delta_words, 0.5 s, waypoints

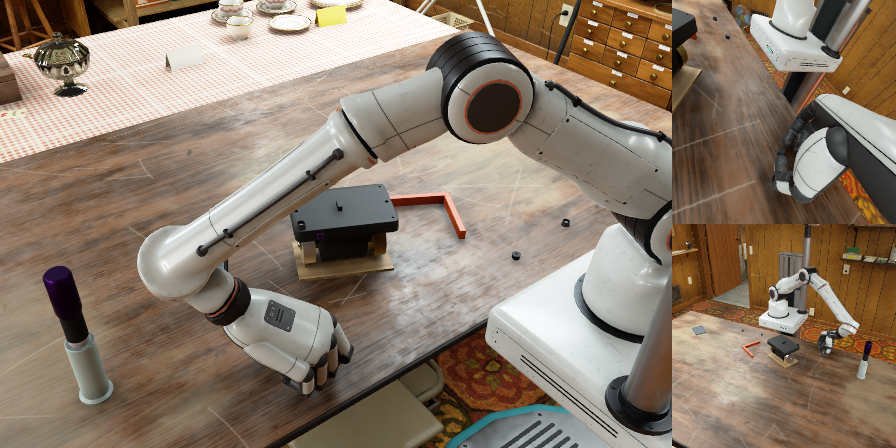R -48 763 665, 5 97 23, 98 0 -19, 8, tips 25 45 155, 25 88 156, 9 61 105, -14 57 94, -30 56 84. Camera 766, 0 60 80, 100 0 0

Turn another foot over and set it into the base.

R left 1 up 3 near 2 tipnear 33 cw 3 tipleft 7 close 1t500500500i500500501m500500500r500500500l500500500
